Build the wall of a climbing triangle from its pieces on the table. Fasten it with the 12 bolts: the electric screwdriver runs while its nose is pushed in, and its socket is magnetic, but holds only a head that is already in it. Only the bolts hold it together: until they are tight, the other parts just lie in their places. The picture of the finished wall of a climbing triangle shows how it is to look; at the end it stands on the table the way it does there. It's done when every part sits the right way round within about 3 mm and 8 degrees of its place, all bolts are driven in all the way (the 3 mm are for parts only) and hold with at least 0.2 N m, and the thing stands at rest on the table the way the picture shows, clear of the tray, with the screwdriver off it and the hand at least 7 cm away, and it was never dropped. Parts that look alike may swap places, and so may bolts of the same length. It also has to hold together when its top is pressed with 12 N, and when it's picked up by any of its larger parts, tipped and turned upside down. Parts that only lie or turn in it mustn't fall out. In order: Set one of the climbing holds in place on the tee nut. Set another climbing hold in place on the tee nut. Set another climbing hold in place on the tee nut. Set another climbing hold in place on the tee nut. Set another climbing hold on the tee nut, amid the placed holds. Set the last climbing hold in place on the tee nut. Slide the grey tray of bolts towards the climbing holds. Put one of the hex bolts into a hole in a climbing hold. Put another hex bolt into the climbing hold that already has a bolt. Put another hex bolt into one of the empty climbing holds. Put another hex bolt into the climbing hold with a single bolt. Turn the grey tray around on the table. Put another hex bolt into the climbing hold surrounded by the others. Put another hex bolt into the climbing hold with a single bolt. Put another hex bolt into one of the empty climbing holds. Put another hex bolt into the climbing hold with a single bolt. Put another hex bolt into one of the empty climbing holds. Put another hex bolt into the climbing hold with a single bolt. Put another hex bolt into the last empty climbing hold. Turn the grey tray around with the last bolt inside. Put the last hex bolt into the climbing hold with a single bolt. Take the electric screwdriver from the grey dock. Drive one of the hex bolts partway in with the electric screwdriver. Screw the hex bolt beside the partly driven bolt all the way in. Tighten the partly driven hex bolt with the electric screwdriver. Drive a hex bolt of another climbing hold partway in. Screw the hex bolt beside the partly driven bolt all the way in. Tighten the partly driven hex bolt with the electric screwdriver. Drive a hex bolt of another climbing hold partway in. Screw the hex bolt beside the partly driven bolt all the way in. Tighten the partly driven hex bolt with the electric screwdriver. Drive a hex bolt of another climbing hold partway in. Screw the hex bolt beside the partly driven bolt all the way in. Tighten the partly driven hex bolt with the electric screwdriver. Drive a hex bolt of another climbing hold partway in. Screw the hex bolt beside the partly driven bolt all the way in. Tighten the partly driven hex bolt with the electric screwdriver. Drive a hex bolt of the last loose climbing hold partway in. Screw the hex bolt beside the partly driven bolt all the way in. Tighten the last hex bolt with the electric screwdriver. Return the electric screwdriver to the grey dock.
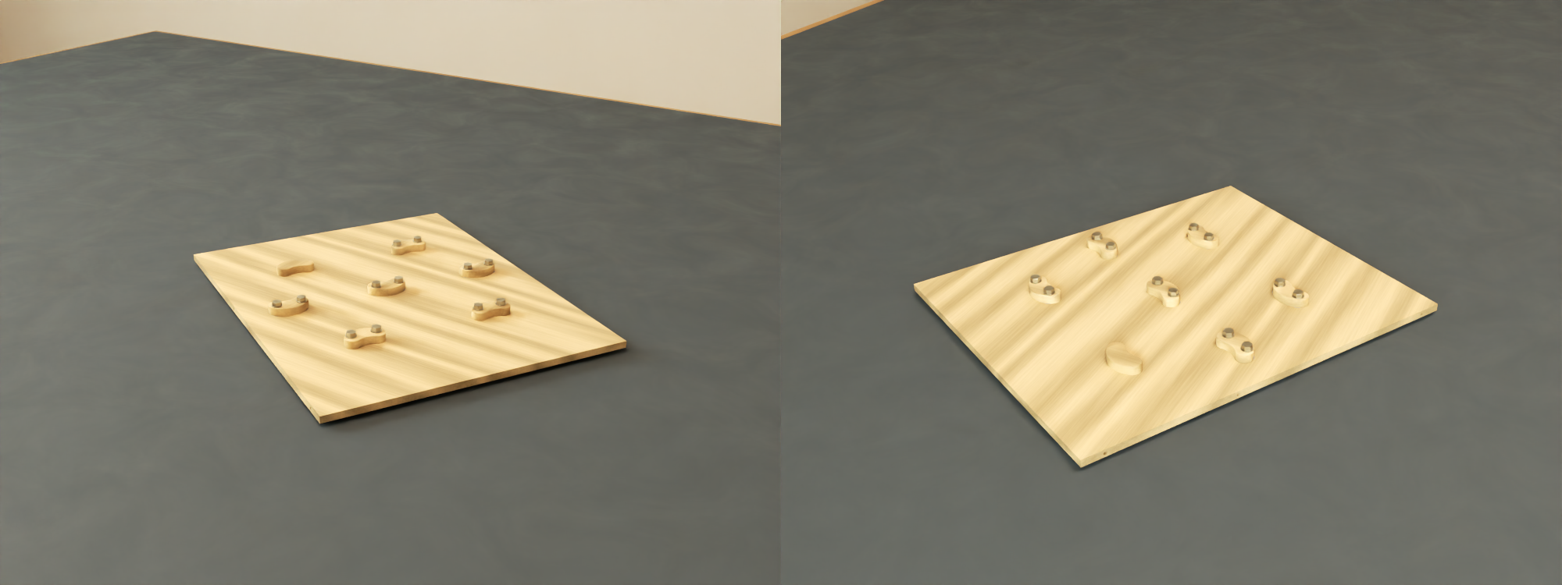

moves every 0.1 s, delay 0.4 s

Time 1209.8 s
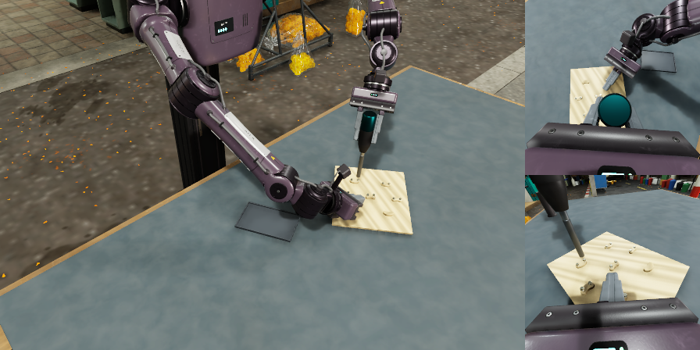C540 R564692453571547552559499419000e459615461 L564656469480582446406500535035e579578580

hold
hold
hold
hold
hold
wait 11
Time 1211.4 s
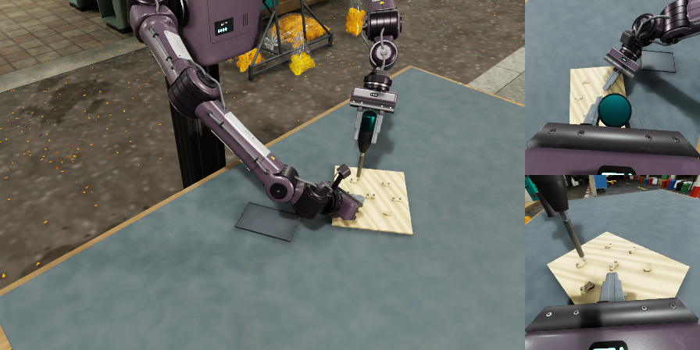C540 R564692453571547552559499419000e459615461 L564656469480582446406500535035e579578580

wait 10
L500499499
L500500496
L500501495
L501501494
L500502495
L499504498
L500505501
L500503501
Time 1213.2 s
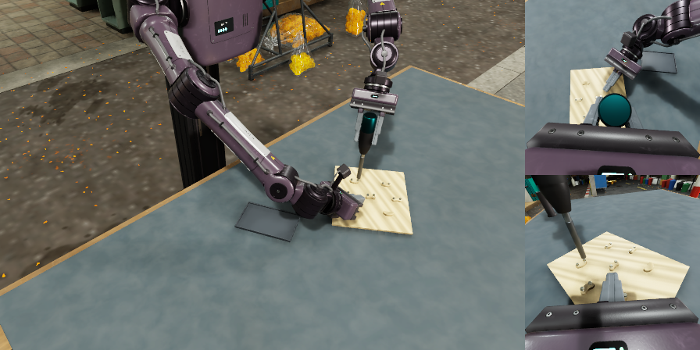C540 R564692453571547552559499419000e459615461 L564657468480582446406500535035e579578578

L500501501
hold
L499499503
L498498504
L499498503
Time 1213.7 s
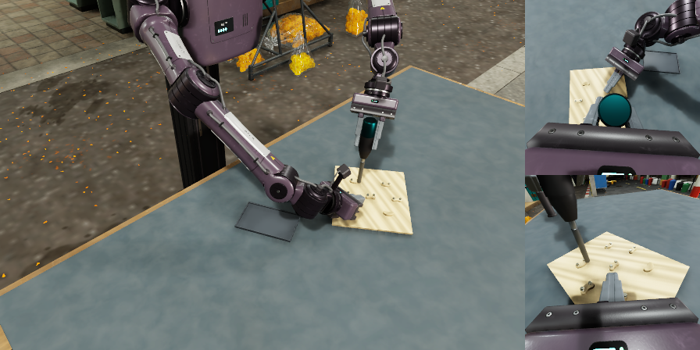C540 R564692453571547552559499419000e459615461 L564659466480582446406500535035e579579576

hold
L500498501
L500495500
L500493500
L499493501
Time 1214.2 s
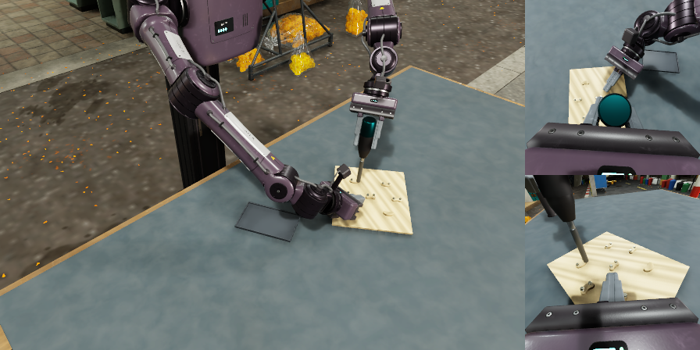C540 R564692453571547552559499419000e459615461 L564659467480582446406500535035e579579577

L498494504
L498495505
L498496505
hold
hold
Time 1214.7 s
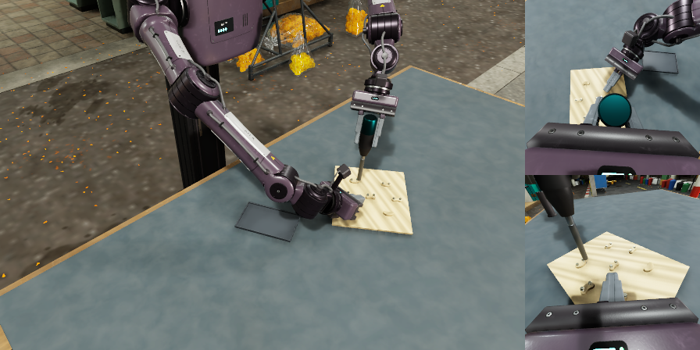C540 R564692453571547552559499419000e459615461 L564657467480582446406500535035e579579578

hold
hold
hold
hold
hold
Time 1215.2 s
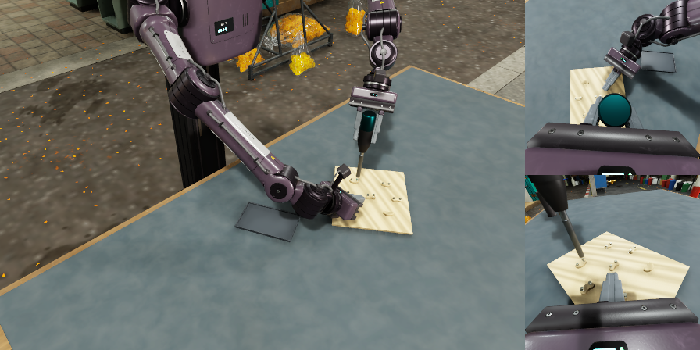C540 R564692453571547552559499419000e459615461 L564656469480582446406500535035e579578579

hold
hold
hold
hold
hold
